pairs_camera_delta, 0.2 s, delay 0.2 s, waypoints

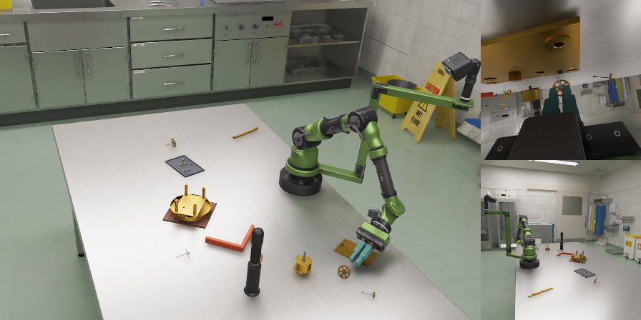R 365 316 1603, -64 71 -30, 73 42 -54, 11. Camera 1079, 7 -87 -50

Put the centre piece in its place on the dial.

position x=-3 y=+2 z=-1 rotation rx=+0.0 ry=+0.0 rz=-0.2
